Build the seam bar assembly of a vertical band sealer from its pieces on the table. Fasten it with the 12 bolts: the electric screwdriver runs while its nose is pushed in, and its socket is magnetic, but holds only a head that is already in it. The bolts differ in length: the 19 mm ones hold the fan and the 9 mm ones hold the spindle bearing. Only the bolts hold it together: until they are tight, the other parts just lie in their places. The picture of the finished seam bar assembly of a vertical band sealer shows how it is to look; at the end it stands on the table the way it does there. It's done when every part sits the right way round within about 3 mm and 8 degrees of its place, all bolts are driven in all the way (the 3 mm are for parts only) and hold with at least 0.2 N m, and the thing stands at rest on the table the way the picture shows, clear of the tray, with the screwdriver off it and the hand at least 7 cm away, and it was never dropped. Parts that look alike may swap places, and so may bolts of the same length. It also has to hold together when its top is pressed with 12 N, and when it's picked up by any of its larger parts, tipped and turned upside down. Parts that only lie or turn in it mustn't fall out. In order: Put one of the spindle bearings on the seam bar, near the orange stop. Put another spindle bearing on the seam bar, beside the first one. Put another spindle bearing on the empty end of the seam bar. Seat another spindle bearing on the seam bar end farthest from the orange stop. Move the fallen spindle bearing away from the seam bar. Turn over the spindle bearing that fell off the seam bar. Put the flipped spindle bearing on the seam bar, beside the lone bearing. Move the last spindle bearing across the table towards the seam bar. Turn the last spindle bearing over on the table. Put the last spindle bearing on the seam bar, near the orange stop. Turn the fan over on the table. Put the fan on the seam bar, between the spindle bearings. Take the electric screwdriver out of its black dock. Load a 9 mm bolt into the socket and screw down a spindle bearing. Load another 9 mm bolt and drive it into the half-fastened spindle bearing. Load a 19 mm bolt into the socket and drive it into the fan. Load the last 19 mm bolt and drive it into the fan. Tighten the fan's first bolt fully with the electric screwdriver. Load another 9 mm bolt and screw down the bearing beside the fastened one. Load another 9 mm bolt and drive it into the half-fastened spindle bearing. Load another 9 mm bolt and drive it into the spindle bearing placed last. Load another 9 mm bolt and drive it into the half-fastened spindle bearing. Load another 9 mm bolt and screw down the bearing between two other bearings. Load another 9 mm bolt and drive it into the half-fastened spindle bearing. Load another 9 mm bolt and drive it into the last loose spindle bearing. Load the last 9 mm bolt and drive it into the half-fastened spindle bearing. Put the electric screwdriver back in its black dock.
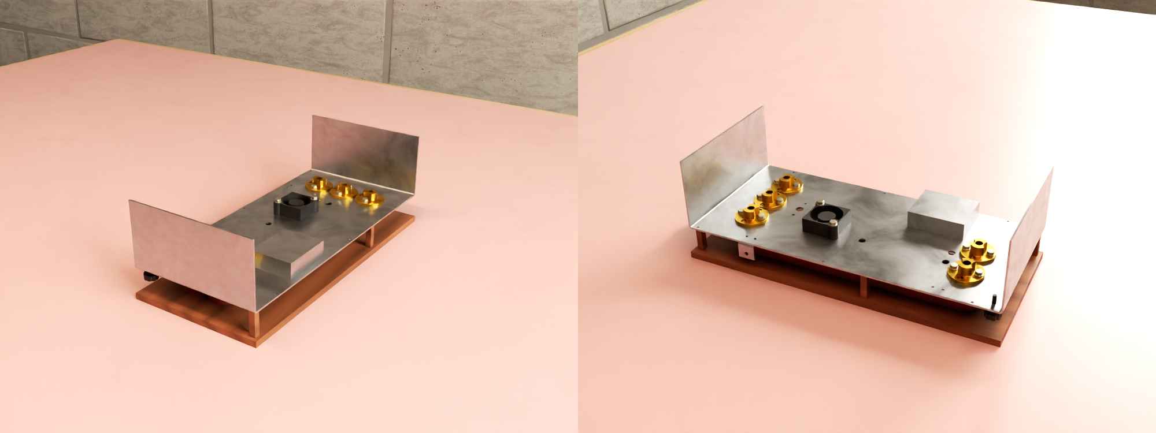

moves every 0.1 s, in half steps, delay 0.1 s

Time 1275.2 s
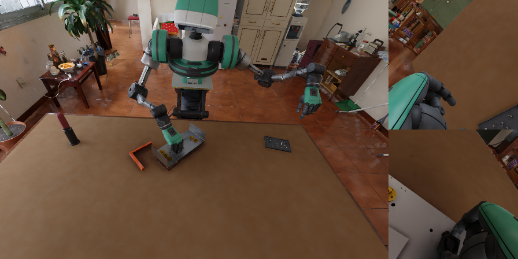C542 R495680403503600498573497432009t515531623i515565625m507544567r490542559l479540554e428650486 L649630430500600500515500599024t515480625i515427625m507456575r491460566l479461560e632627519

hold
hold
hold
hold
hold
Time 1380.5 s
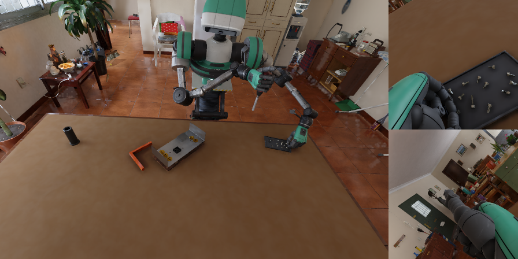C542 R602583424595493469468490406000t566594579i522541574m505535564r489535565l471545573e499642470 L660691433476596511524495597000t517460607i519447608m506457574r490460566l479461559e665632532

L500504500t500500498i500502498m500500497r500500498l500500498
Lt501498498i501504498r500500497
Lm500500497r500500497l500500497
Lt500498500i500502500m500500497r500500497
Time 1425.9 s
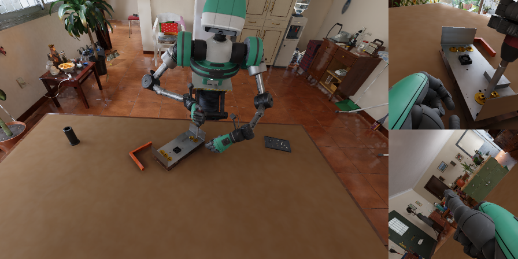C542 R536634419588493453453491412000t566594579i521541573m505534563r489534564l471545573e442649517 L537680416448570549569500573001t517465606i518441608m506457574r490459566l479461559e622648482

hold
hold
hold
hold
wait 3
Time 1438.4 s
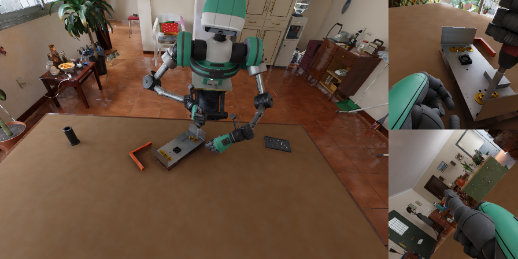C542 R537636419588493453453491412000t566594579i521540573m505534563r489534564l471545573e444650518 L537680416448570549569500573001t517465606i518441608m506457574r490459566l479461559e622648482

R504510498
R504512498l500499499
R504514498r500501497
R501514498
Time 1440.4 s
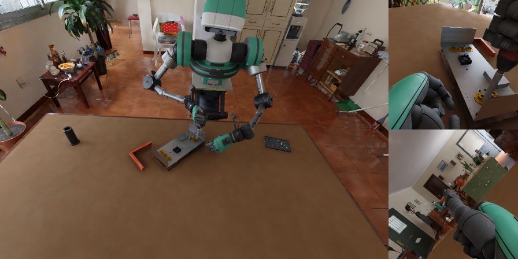C542 R538638419588495453453490412000t567594579i522540573m505534563r489534563l471544573e444650517 L537679416448570549569500573001t517465606i518441608m506457574r490459566l479461559e622648482

hold
hold
hold
hold
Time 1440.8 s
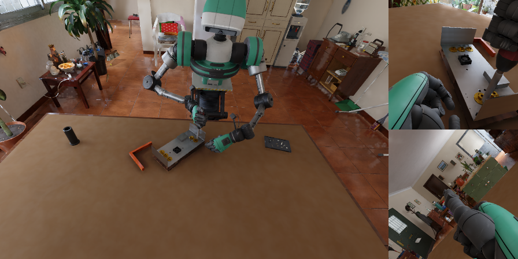C542 R538638419588496453453490412000t567594579i522540573m505534563r489534563l471544573e444650517 L537679416448570549569500573001t517465606i518441608m506457574r490459566l479461559e622648482

hold
R498516496
R497516498
hold
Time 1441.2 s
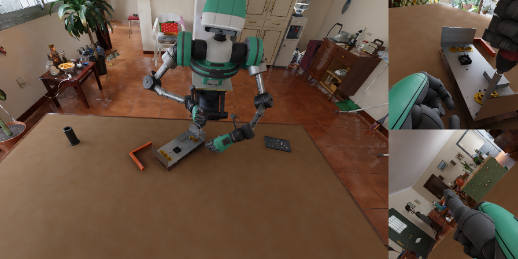C542 R538638419588495453453490412000t567594579i522540573m505534563r489534563l471544573e444650517 L537679416448570549569500573001t517465606i518441608m506457574r490459566l479461559e622648482

hold
L499502497
hold
R498518499
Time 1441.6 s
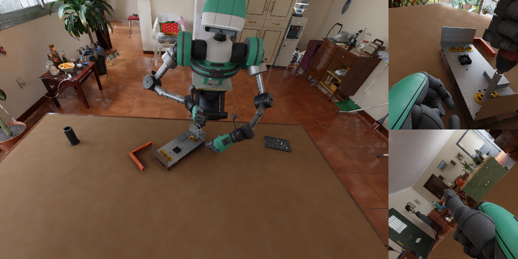C542 R538638419588496453453490412000t567594579i522540573m505534563r489534563l471544573e444650517 L537680416448570549569500573001t517465606i518441608m506457574r490459566l479461559e622648482

hold
hold
hold
hold
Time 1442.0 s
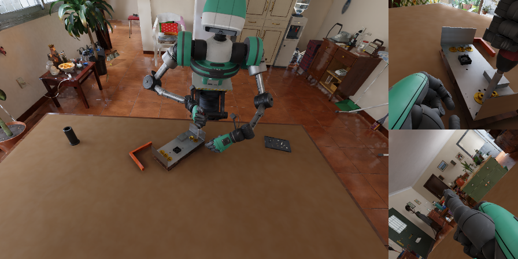C542 R538638419588496453453490412000t567594579i522540573m505534563r489534563l471544573e444650517 L537680416448570549569500573001t517465606i518441608m506457574r490459566l479461559e622648482

hold
hold
hold
hold
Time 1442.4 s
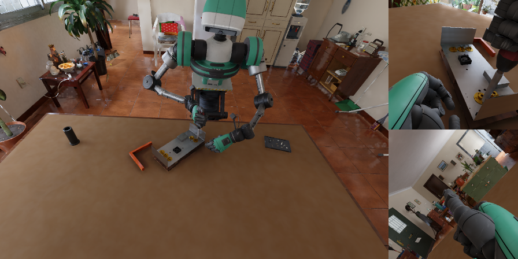C542 R538638419588496453453490412000t567594579i522540573m505534563r489534563l471544573e444650517 L537680416448570549569500573001t517465606i518441608m506457574r490459566l479461559e622648482

hold
hold
hold
hold
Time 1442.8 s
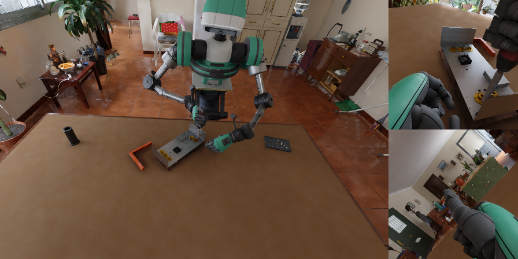C542 R538638419588496453453490412000t567594579i522540573m505534563r489534563l471544573e444650517 L537679416448570549569500573001t517465606i518441608m506457574r490459566l479461559e622648482

hold
hold
R498514496
R495508497
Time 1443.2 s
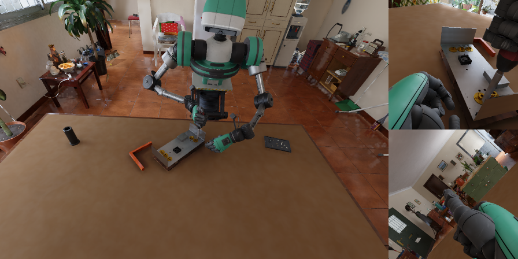C542 R538638419588496453453490412000t567594579i522540573m505534563r489534563l471544573e444650517 L537679416448570549569500573001t517465606i518441608m506457574r490459566l479461559e622648482

R496502499
R494496501
R494486501
R494480501r500501497
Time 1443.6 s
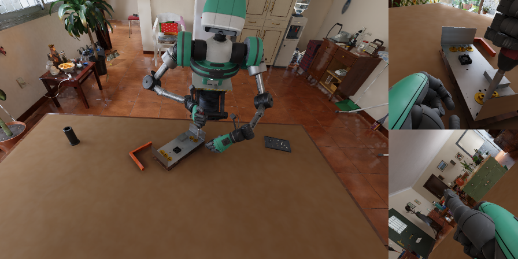C542 R537637419588495453453491412000t567594579i522540573m505534563r489534563l471544573e444650518 L537680416448570549569500573001t517465606i518441608m506457574r490459566l479461559e622648482

R497480501m500501496
R500486500r500501497
hold
hold
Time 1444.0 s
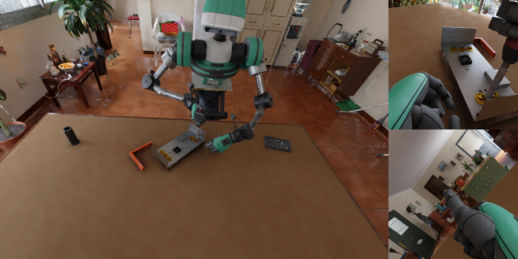C542 R536634419588493453453491412000t567594579i521540573m505534563r489533563l471544572e443649517 L537680416448570549569500573001t517465606i518441608m506457574r490459566l479461559e622648482

R500500500500500500500r500501497
Rl500500498
hold
Rm500502496
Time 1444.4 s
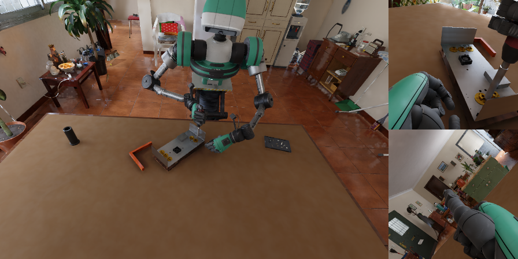C542 R536634419588493453453491412000t567594579i521540573m505534562r489533563l471544572e443649517 L537680416448570549569500573001t517465606i518441608m506457574r490459566l479461559e622648482

hold
hold
hold
hold
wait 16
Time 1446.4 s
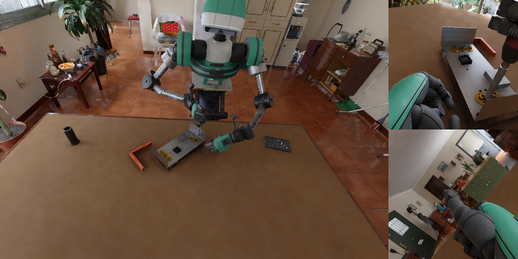C542 R536634419588493453453491412000t567594579i521540573m505534562r489533563l471544572e443649517 L537680416448570549569500573001t517465606i518441608m506457574r490459566l479461559e622648482

hold
hold
hold
hold
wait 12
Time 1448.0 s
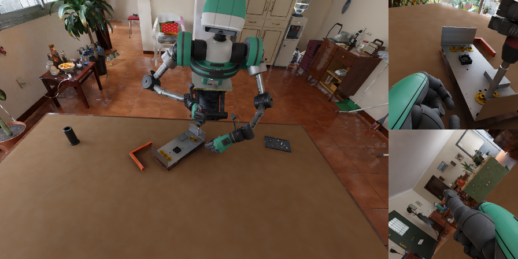C542 R536634419588493453453491412000t567594579i521540573m505534562r489533563l471544572e443649517 L537680416448570549569500573001t517465606i518441608m506457574r490459566l479461559e622648482

hold
hold
hold
hold
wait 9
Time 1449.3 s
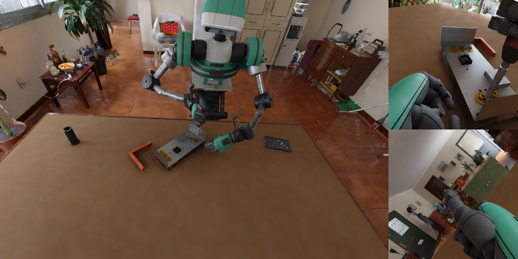C542 R536634419588493453453491412000t567594579i521540573m505534562r489533563l471544572e443649517 L537680416448570549569500573001t517465606i518441608m506457574r490459566l479461559e622648482

hold
hold
hold
hold
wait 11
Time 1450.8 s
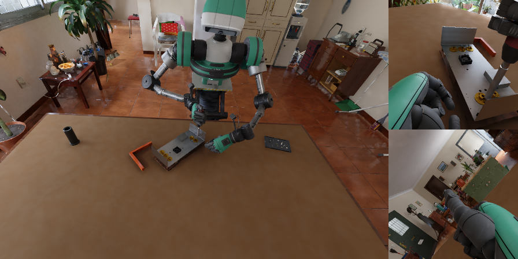C542 R536634419588493453453491412000t567594579i521540573m505534562r489533563l471544572e443649517 L537680416448570549569500573001t517465606i518441608m506457574r490459566l479461559e622648482

hold
hold
hold
hold
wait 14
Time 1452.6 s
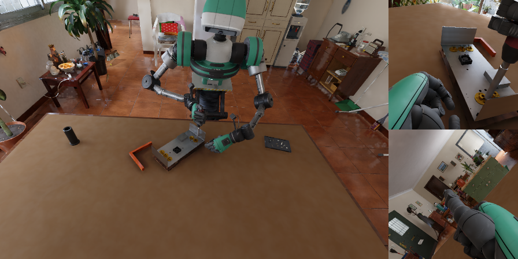C542 R536634419588493453453491412000t567594579i521540573m505534562r489533563l471544572e443649517 L537680416448570549569500573001t517465606i518441608m506457574r490459566l479461559e622648482

hold
hold
hold
hold
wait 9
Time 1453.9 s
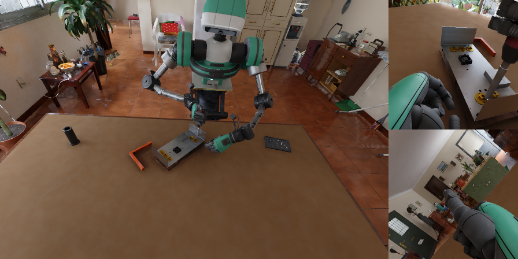C542 R536634419588493453453491412000t567594579i521540573m505534562r489533563l471544572e443649517 L537680416448570549569500573001t517465606i518441608m506457574r490459566l479461559e622648482

hold
hold
hold
hold
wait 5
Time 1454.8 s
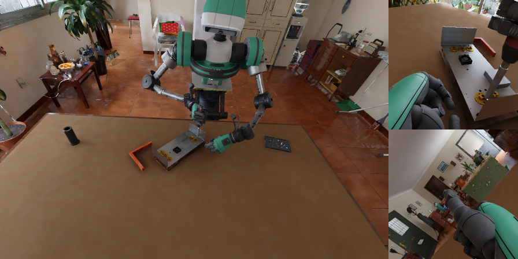C542 R536634419588493453453491412000t567594579i521540573m505534562r489533563l471544572e443649517 L537680416448570549569500573001t517465606i518441608m506457574r490459566l479461559e622648482

Rr500501497
hold
hold
hold
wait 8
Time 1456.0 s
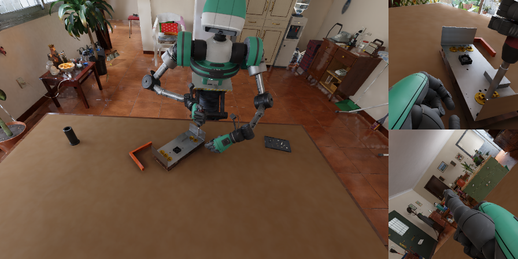C542 R536634419588493453453491412000t567594579i521540573m505534562r489533563l471543572e443649517 L537680416448570549569500573001t517465606i518441608m506457574r490459566l479461559e622648482

hold
hold
hold
hold
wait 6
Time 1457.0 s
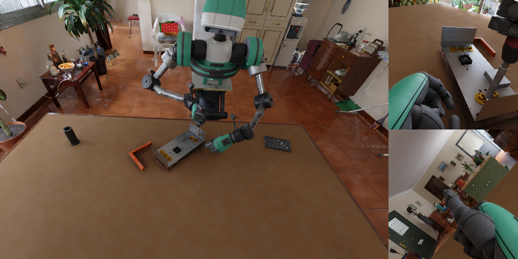C542 R536634419588493453453491412000t567594579i521540573m505534562r489533563l471543572e443649517 L537680416448570549569500573001t517465606i518441608m506457574r490459566l479461559e622648482

hold
hold
hold
hold
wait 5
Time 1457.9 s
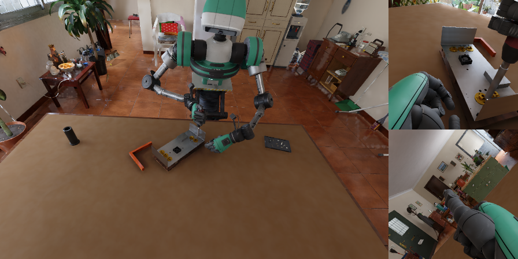C542 R536634419588493453453491412000t567594579i521540573m505534562r489533563l471543572e443649517 L537680416448570549569500573001t517465606i518441608m506457574r490459566l479461559e622648482

hold
hold
hold
hold
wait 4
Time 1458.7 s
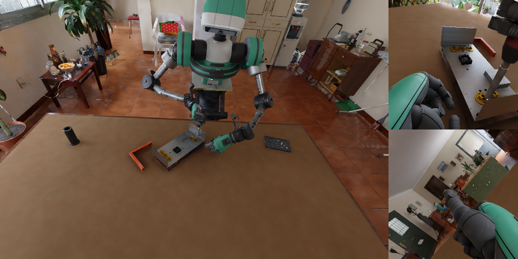C542 R536634419588493453453491412000t567594579i521540573m505534562r489533563l471543572e443649517 L537680416448570549569500573001t517465606i518441608m506457574r490459566l479461559e622648482

hold
hold
hold
hold
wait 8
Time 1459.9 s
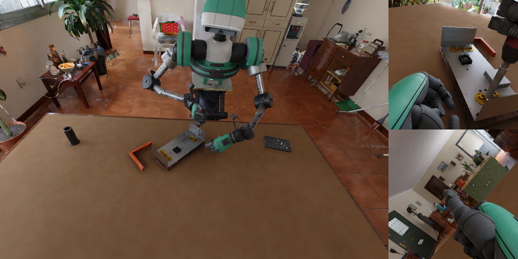C542 R536634419588493453453491412000t567594579i521540573m505534562r489533563l471543572e443649517 L537680416448570549569500573001t517465606i518441608m506457574r490459566l479461559e622648482

hold
hold
hold
hold
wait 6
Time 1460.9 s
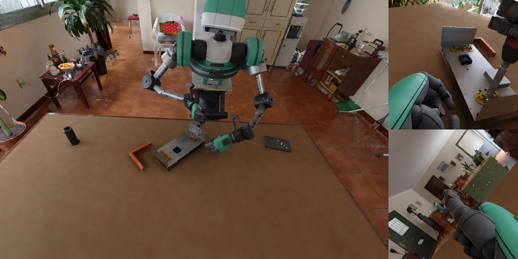C542 R536634419588493453453491412000t567594579i521540573m505534562r489533563l471543572e443649517 L537680416448570549569500573001t517465606i518441608m506457574r490459566l479461559e622648482

hold
hold
hold
hold
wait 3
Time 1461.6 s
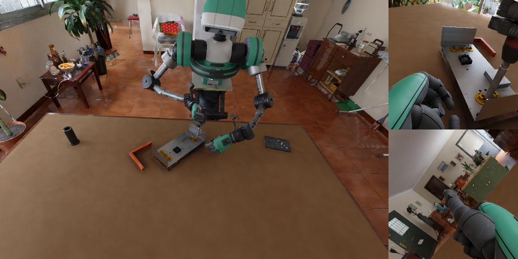C542 R536634419588493453453491412000t567594579i521540573m505534562r489533563l471543572e443649517 L537680416448570549569500573001t517465606i518441608m506457574r490459566l479461559e622648482

hold
hold
hold
hold
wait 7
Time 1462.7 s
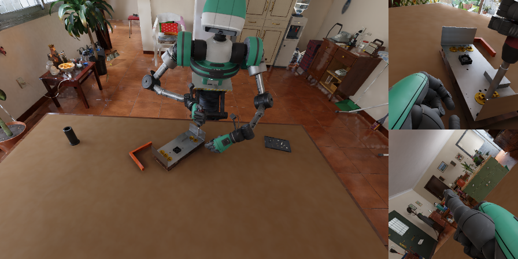C542 R536634419588493453453491412000t567594579i521540573m505534562r489533563l471543572e443649517 L537680416448570549569500573001t517465606i518441608m506457574r490459566l479461559e622648482

hold
hold
hold
hold
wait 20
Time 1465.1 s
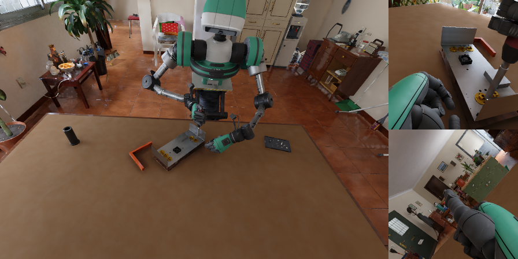C542 R536634419588493453453491412000t567594579i521540573m505534562r489533563l471543572e443649517 L537680416448570549569500573001t517465606i518441608m506457574r490459566l479461559e622648482

hold
hold
hold
hold
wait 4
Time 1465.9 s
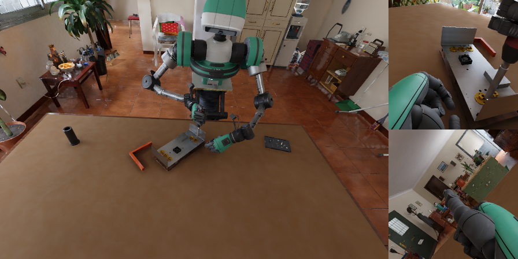C542 R536634419588493453453491412000t567594579i521540573m505534562r489533563l471543572e443649517 L537680416448570549569500573001t517465606i518441608m506457574r490459566l479461559e622648482

hold
hold
hold
hold
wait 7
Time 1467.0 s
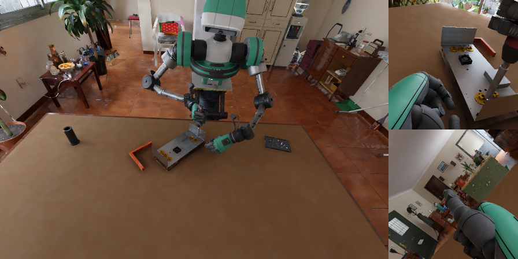C542 R536634419588493453453491412000t567594579i521540573m505534562r489533563l471543572e443649517 L537680416448570549569500573001t517465606i518441608m506457574r490459566l479461559e622648482

hold
hold
hold
hold
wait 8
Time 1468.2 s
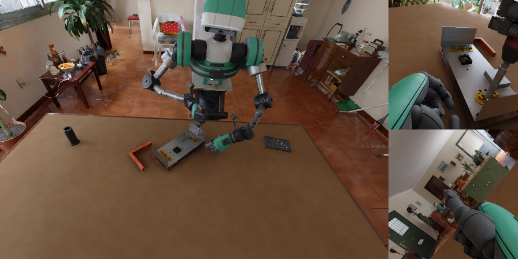C542 R536634419588493453453491412000t567594579i521540573m505534562r489533563l471543572e443649517 L537680416448570549569500573001t517465606i518441608m506457574r490459566l479461559e622648482

hold
hold
hold
hold
hold
